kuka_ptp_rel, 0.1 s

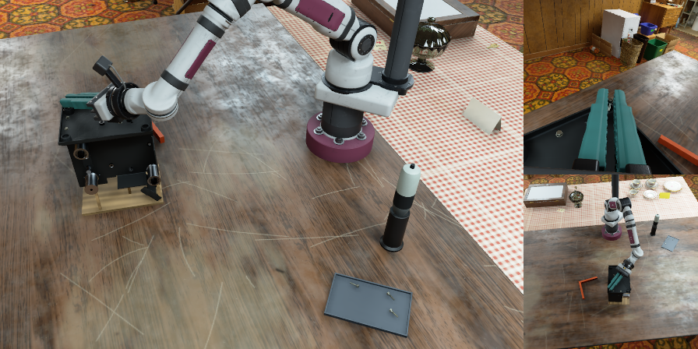R joints 31 48 87 -119 67 -67, 390 -474 220, -2 -96 -28, -100 0 5, 6. Camera 1024 250 795, -68 -31 -66, -42 91 1

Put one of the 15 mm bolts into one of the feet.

PTP_REL {A1 -0.05, A2 -0.14, A3 -0.12, A4 0.20, A5 -0.01, A6 -0.30}
GRIP(0.0)
